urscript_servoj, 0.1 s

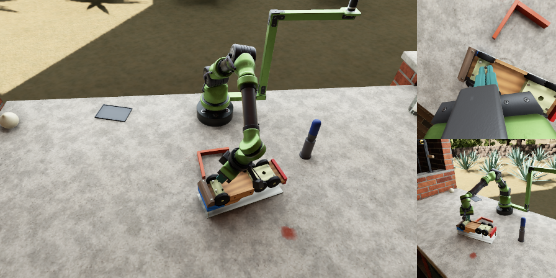R joints -17 42 -18 74 -35 97 104, 462 -19 887, -25 -32 -92, -77 64 -1, 6. Camera 1060 -115 1685, -70 6 -71, 7 100 1
servoj([-0.2923, 0.7393, -0.3221, 1.2856, -0.6172, 1.6912, 1.8087])
rq_move(238)

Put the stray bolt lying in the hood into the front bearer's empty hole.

servoj([-0.2897, 0.7424, -0.3200, 1.2918, -0.6111, 1.6782, 1.8130])
rq_move(255)
